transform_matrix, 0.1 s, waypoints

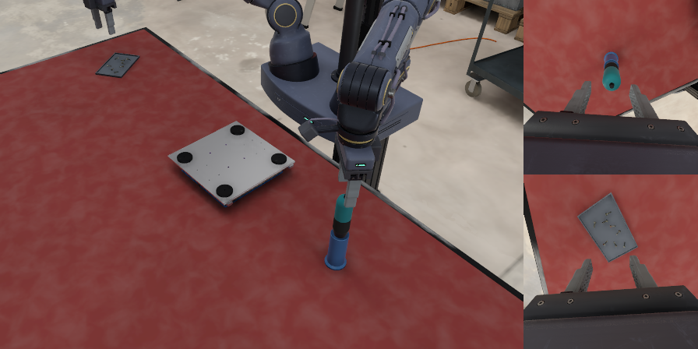R 489 -595 148, 0 1 -100, -21 98 1, 58. L 479 478 226, 0 0 -100, -58 -81 0, 59. Base. Camera 1029 912 872, -46 -58 -67, -79 62 0
right matrix: -0.978 -0.210 -0.001 0.489 -0.210 0.978 0.008 -0.595 -0.001 0.008 -1.000 0.148; gripper: 0.058
left matrix: 0.813 -0.582 0.001 0.479 -0.582 -0.813 -0.003 0.478 0.002 0.002 -1.000 0.226; gripper: 0.059
base: 0.000 0.000 0.000

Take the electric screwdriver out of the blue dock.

right matrix: -0.975 -0.221 -0.001 0.489 -0.221 0.975 0.009 -0.594 -0.001 0.009 -1.000 0.149; gripper: 0.018
left matrix: 0.814 -0.581 0.004 0.480 -0.581 -0.814 0.000 0.478 0.003 -0.002 -1.000 0.226
